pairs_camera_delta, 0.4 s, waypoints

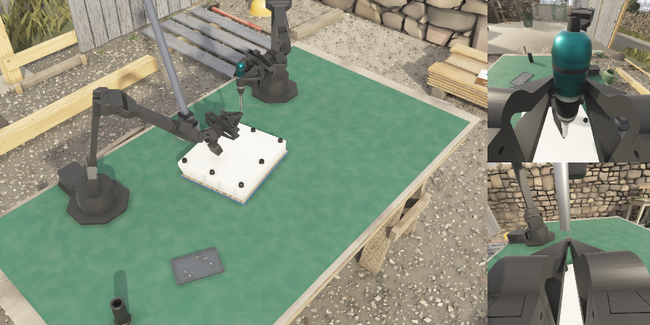R -13 -170 1784, 70 -42 58, 71 47 -52, 2. L -15 -289 1678, -78 58 -25, -60 -54 59, 31. Camera 1271, -1 -74 -67

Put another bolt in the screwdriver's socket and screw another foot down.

R: position x=+0 y=+0 z=+0 rotation rx=-0.2 ry=-0.1 rz=-0.1 grip=-2 | L: position x=+0 y=+4 z=+4 rotation rx=+0.1 ry=-0.1 rz=-0.1 grip=-4
